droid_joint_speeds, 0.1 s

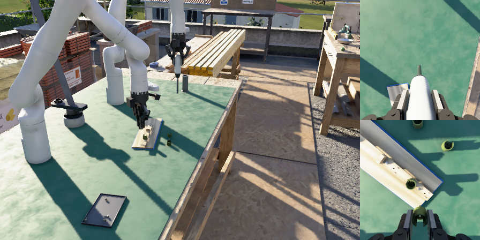R joints 9 34 -34 105 25 48 -1, 420 -102 121, 0 0 -100, 81 -59 0, 19. L joints 26 13 29 97 -6 72 -91, 449 311 291, 0 1 -100, 100 9 0, 32. Camera 958 -1223 702, -28 86 -42, 95 31 1

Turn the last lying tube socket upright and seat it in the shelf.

[0.35, 0.00, 0.28, -0.13, -0.23, 0.02, -0.91, 1.00, 0.00, 0.00, 0.00, 0.00, 0.00, 0.00, 0.00, 1.00]
